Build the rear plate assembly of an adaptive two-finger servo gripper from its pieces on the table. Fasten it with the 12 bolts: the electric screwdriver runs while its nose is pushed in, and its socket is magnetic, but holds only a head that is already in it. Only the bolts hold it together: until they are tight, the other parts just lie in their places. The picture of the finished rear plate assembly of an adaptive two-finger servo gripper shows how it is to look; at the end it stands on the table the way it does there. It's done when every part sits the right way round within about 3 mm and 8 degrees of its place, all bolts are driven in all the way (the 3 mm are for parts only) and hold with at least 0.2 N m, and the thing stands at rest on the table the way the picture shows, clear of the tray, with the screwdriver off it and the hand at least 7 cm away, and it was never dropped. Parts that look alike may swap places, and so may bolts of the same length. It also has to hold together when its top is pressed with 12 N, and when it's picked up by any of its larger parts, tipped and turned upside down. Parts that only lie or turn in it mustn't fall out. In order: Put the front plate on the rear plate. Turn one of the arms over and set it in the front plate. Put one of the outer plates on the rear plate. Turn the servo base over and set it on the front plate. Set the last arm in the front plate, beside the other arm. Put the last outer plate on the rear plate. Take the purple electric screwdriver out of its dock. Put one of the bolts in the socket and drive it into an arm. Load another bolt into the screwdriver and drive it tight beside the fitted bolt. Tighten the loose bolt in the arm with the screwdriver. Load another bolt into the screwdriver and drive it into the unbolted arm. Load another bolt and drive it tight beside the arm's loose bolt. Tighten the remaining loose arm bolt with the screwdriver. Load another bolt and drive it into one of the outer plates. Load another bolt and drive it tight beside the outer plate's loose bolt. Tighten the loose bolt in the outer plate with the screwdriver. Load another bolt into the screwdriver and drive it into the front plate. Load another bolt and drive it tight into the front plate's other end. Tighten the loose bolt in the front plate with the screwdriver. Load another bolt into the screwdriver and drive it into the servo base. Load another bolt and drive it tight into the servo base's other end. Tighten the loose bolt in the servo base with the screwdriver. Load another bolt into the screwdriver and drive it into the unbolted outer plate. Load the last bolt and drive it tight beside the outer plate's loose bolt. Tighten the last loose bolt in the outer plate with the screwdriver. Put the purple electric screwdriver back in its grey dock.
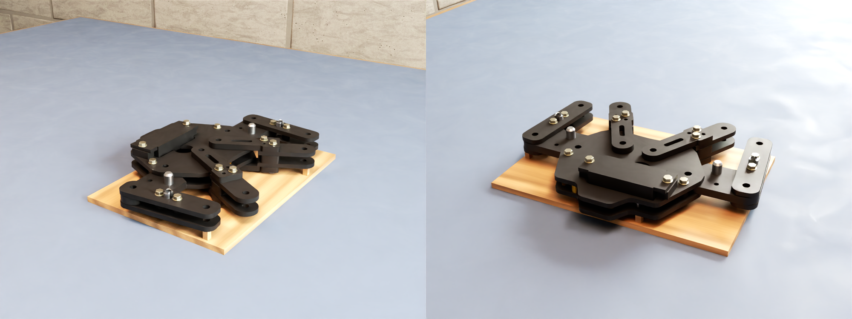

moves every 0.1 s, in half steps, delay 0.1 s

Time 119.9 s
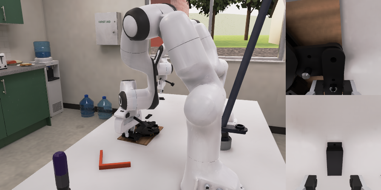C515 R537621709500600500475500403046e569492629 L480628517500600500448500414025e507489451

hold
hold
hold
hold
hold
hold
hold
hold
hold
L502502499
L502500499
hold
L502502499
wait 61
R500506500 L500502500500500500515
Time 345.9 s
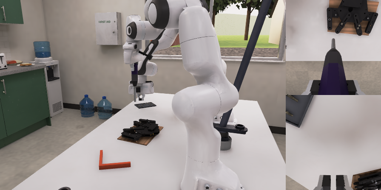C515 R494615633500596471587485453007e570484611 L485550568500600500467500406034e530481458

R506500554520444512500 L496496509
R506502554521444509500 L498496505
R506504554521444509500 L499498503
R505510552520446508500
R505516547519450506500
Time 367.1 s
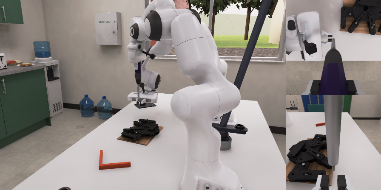C515 R491605586468518407405499532011e563491617 L491550584500600500467500406034e527490470

R492514468512482498500 L500496414
R491516462514482497500 L501516404
R488516456514480497500 L498534403
R490520456512478498503 L498552420
R491526457512478498500 L500566445
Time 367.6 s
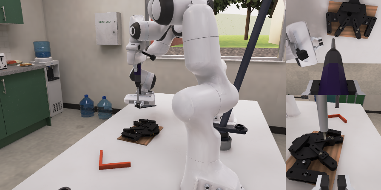C515 R489609578484530406401499517011e559492613 L490551562500600501467501406034e534478452

R494530458510482497500 L502566470
R494534460508486498495 L501554486
R497536465504490500494 L500540496
R498532471502494499500 L500530500
R498528483 L500522500
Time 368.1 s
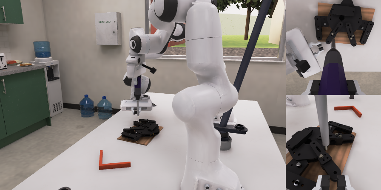C515 R487618567500537407400499500006e552498609 L490567554500600500467500406034e535477450

R498520488 L502516499
R500514491 L501510502
R499510494 L501506502
R501508497502500499504 L500504500
R501502497500500500504
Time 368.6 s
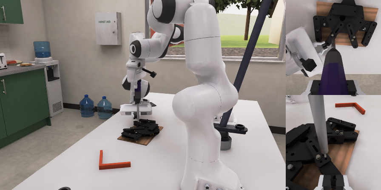C515 R487623564500537407400500500006e549501609 L490572554500600500467500406034e534478451

R500500500501500502504
R501500502500500500497
hold
hold
hold
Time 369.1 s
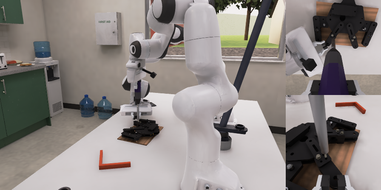C515 R487623563500537407400500500010e549502609 L490572554500600500467500406034e534478451

hold
hold
hold
hold
hold
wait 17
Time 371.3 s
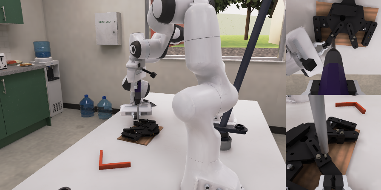C515 R487623563501537407400500500005e549502609 L490572554500600500467500406034e534478451

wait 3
R498504501 L500500500
L498502501
R500504500 L498502501
R499502498 L498502501
L500506500
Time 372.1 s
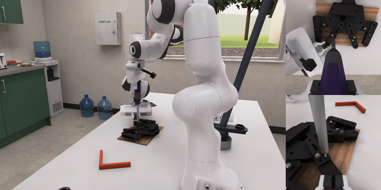C515 R487624564501537407400500499005e548502609 L490573554500600500467500406034e533478451

L500508500
L500504500
hold
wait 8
L498498501
L498500501
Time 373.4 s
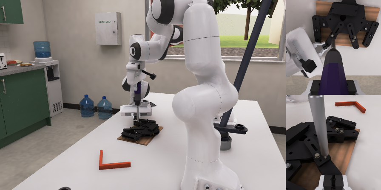C515 R487624563501537407400500499005e548502609 L490575554500600500467500406034e533478452

L500504500
L501506502
L501506502
hold
hold
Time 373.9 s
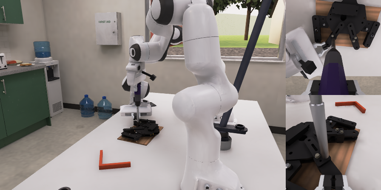C515 R487624563501537407400500500005e548502609 L490576554500600500467500406034e533479453

hold
hold
hold
hold
hold
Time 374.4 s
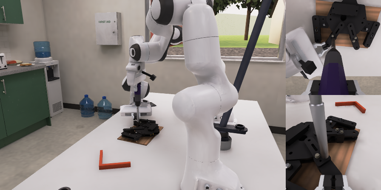C515 R487624563500537407400500500005e548502609 L490576554500600500467500406034e533479453

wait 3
R502502499 L500502500
L500506500
R500502500 L500508500
R500502500 L500510500
L500510500
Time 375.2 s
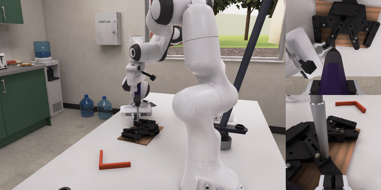C515 R487624563500537407400500500005e548502609 L490576554500600500467500406034e532479453

R501502502
hold
R500504500
hold
R500506500
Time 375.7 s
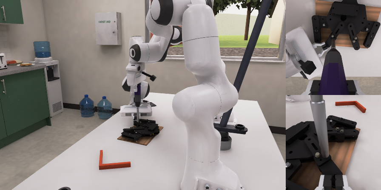C515 R487625564500537407400500499005e548503609 L490577554500600500467500406034e532479453

hold
R503506501
hold
hold
hold
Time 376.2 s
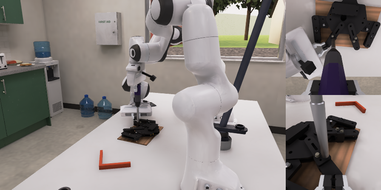C515 R487625563500537407400500499005e548503609 L490577554500600500467500406034e532479453

hold
hold
hold
L500508500
hold
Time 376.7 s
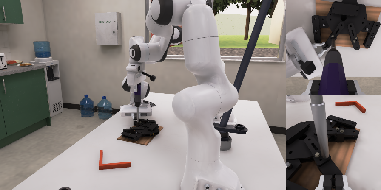C515 R487625564500537407400500499005e548503609 L490577554500600500467500406034e532479453

hold
hold
hold
hold
hold
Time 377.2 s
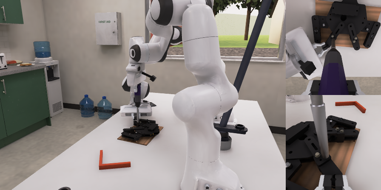C515 R487625564500537407400500499005e548503609 L490577554500600500467500406034e532479453

hold
hold
hold
L500508500
hold
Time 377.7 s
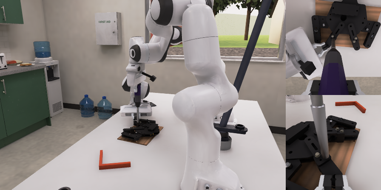C515 R487625564500537407400500499005e548503609 L490577554500600500467500406034e532479453

hold
hold
hold
hold
hold
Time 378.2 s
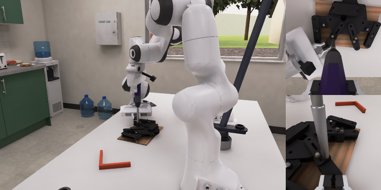C515 R487625564500537407400500499005e548503609 L490578554500600500467500406034e532479453

L500508500
hold
hold
hold
hold
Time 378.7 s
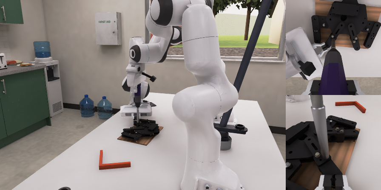C515 R487625564500537407400500499005e548503609 L490578554500600500467500406034e532479454

hold
hold
hold
L500508500
hold
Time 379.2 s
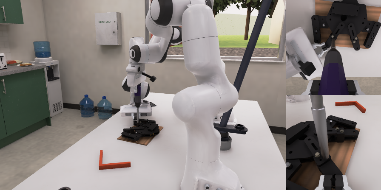C515 R487625564500537407400500499005e548503609 L490578554500600500467500406034e532479454

hold
L499508498
L502506499
hold
L500506500
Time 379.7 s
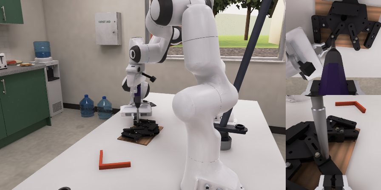C515 R487625564500537407400500499005e548503609 L490578554500600500467500406034e532479453

hold
hold
L502508499
hold
hold
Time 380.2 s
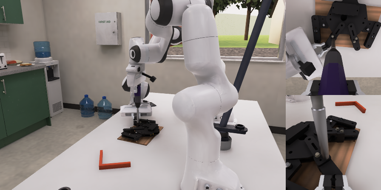C515 R487625564500537407400500499005e548503609 L490578554500600500467500406034e532479454

L500508500
hold
hold
hold
hold
